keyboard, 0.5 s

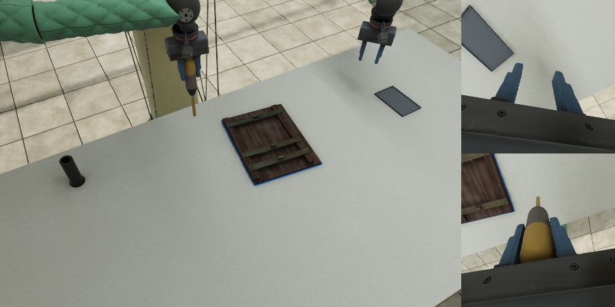R -126 680 892, -1 100 1, -94 0 -35, 35. L 479 784 1112, 0 100 -1, -93 0 37, 44. Base. Camera 966, -1 76 65, 100 1 0

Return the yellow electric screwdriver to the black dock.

R> a100 r26 s46 x9
